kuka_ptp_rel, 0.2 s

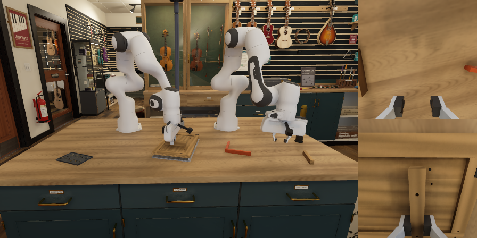R joints 22 24 16 134 -14 22 -26, 456 -32 62, 0 2 -100, 97 -26 -1, 15. L joints 2 18 -18 138 23 27 -48, 533 508 93, 3 -7 -100, -21 -98 7, 38. Camera 1476 -18 463, -97 2 -26, 2 100 -1

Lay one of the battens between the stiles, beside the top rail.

R: GRIP(0.0)
L: PTP_REL {A1 -0.76, A2 3.91, A3 -1.88, A4 -3.74, A5 -1.00, A6 0.50, A7 -3.65}
